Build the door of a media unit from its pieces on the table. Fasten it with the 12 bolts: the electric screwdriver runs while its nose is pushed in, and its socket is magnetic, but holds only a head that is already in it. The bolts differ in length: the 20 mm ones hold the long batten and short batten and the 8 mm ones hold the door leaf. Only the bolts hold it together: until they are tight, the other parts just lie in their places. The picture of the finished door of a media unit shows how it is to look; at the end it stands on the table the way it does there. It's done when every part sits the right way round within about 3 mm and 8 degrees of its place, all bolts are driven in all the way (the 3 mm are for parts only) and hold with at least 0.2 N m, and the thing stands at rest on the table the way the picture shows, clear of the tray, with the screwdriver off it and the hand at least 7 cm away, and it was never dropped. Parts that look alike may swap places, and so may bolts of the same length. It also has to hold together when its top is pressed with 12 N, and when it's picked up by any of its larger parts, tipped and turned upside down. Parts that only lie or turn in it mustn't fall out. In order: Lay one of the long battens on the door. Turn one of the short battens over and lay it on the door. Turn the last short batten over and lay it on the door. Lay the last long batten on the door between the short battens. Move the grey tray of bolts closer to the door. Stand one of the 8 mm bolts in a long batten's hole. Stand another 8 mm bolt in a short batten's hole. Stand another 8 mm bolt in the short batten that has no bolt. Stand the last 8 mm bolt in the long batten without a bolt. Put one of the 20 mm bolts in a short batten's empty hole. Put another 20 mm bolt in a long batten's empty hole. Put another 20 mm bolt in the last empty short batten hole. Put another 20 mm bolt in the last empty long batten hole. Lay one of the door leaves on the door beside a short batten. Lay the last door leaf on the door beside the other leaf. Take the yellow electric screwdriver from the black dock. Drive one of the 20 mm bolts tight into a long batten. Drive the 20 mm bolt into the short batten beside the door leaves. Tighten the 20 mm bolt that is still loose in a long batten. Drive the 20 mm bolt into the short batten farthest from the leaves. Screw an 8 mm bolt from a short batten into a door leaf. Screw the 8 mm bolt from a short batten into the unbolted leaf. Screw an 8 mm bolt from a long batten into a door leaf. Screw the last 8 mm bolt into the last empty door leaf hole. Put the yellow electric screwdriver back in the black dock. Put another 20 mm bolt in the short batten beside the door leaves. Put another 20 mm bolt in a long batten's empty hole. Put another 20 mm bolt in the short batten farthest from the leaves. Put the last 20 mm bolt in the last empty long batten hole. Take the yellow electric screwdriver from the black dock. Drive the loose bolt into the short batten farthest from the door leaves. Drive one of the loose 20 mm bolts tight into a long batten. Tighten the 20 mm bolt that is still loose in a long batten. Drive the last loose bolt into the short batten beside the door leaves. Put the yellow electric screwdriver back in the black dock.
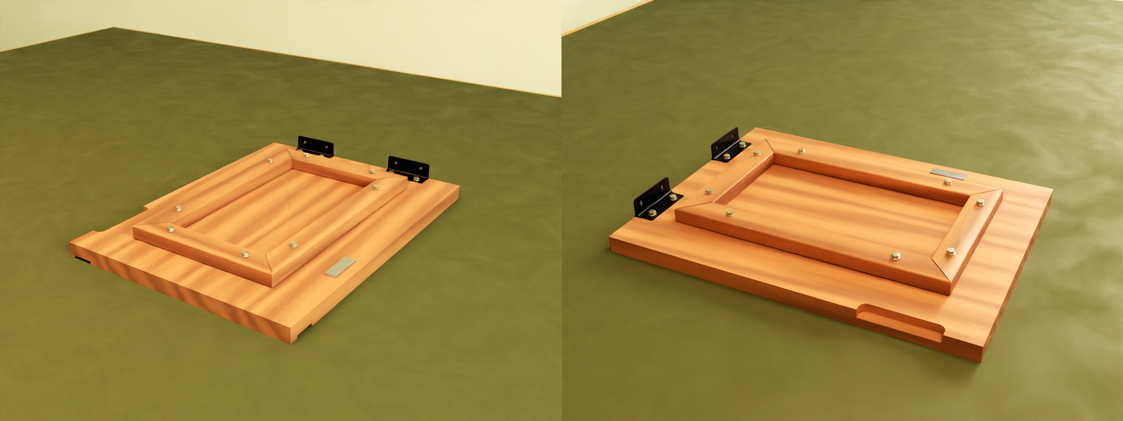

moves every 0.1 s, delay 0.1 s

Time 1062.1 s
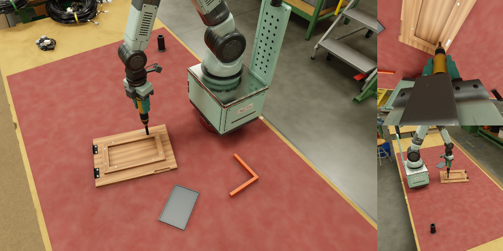C550 R453688430500600501421500562032e488559449

R500503501
hold
hold
R501503500
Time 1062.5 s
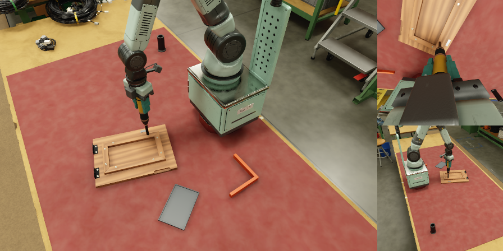C550 R453688430500600500421500561032e488559449

hold
hold
R500503501
hold
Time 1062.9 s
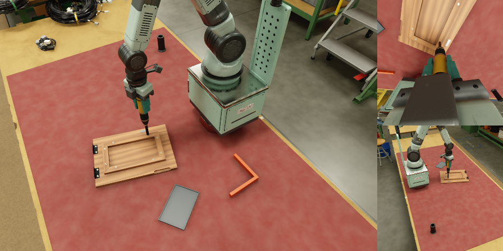C550 R453688430500600501421500562032e488559449

hold
R500503500
hold
hold
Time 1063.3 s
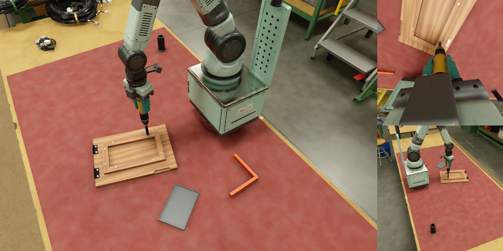C550 R453689430500600501421500561032e488559449

hold
R501503500
hold
hold
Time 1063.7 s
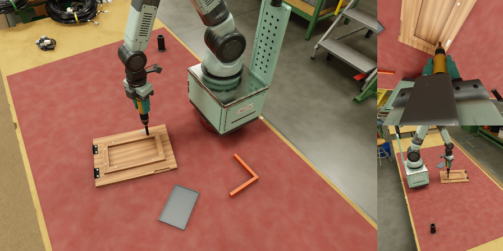C550 R453689430500600501421500562032e488559448

R500503501
hold
hold
hold
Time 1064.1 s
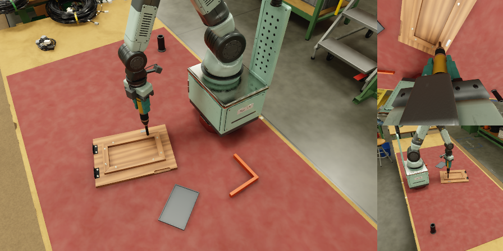C550 R453689430500600500421500561032e488559449

hold
hold
hold
hold
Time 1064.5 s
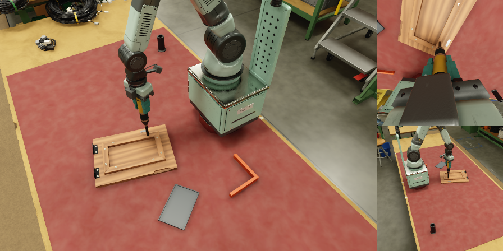C550 R453689430500600500421500561032e488559449

R500503500
hold
hold
R501503501
